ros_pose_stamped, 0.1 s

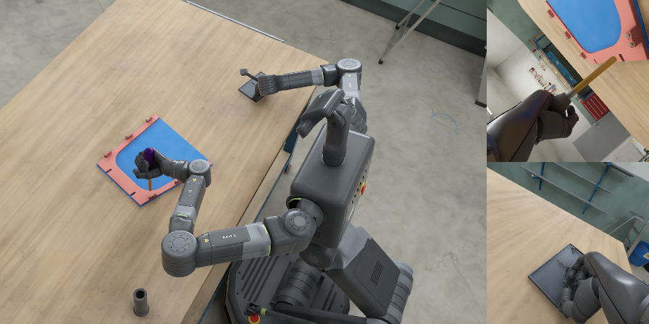R 455 -463 0, 24 -1 -97, 7 -100 3, 8, tips 17 30 107, 18 64 107, 6 43 74, -10 40 66, -21 39 60. L 596 228 195, 69 72 -10, -70 69 17, 0, tips 36 -63 103, 20 -36 71, 5 -35 71, -9 -30 66, -21 -29 65. Base. Camera 1 1030 1631, 17 -57 -80, -89 -44 12
right_pose: {position: {x: 0.4553, y: -0.4628, z: 0.0003}, orientation: {x: 0.992, y: 0.035, z: 0.120, w: 0.011}}
right_gripper: {position: 0.0083}
right_thumb: {thumb_x: 0.0172, thumb_y: 0.0302, thumb_z: 0.1066}
right_index: {index_x: 0.0177, index_y: 0.0637, index_z: 0.1075}
right_middle: {middle_x: 0.0062, middle_y: 0.0433, middle_z: 0.0740}
right_ring: {ring_x: -0.0101, ring_y: 0.0402, ring_z: 0.0659}
right_little: {little_x: -0.0212, little_y: 0.0393, little_z: 0.0600}
left_pose: {position: {x: 0.5961, y: 0.2275, z: 0.1953}, orientation: {x: -0.234, y: 0.704, z: 0.315, w: 0.592}}
left_gripper: {position: 0.0000}
left_thumb: {thumb_x: 0.0357, thumb_y: -0.0630, thumb_z: 0.1033}
left_index: {index_x: 0.0196, index_y: -0.0357, index_z: 0.0706}
left_middle: {middle_x: 0.0053, middle_y: -0.0347, middle_z: 0.0709}
left_ring: {ring_x: -0.0090, ring_y: -0.0302, ring_z: 0.0661}
left_little: {little_x: -0.0210, little_y: -0.0290, little_z: 0.0649}
base: {forward: 0.0000, left: 0.0000, turn_left: 0.000}

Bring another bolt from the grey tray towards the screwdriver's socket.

right_pose: {position: {x: 0.4550, y: -0.4628, z: -0.0060}, orientation: {x: 0.992, y: 0.035, z: 0.120, w: 0.011}}
right_gripper: {position: 0.0086}
right_index: {index_x: 0.0176, index_y: 0.0635, index_z: 0.1074}
right_middle: {middle_x: 0.0061, middle_y: 0.0436, middle_z: 0.0737}
right_ring: {ring_x: -0.0101, ring_y: 0.0402, ring_z: 0.0654}
right_little: {little_x: -0.0210, little_y: 0.0394, little_z: 0.0594}
left_pose: {position: {x: 0.5957, y: 0.2278, z: 0.1959}, orientation: {x: -0.234, y: 0.706, z: 0.314, w: 0.590}}
left_thumb: {thumb_x: 0.0343, thumb_y: -0.0647, thumb_z: 0.1019}
left_index: {index_x: 0.0207, index_y: -0.0446, index_z: 0.0584}
left_middle: {middle_x: 0.0055, middle_y: -0.0446, middle_z: 0.0548}
left_ring: {ring_x: -0.0106, ring_y: -0.0432, ring_z: 0.0532}
left_little: {little_x: -0.0205, little_y: -0.0388, little_z: 0.0479}
base: {forward: -0.0002, left: 0.0001, turn_left: 0.000}
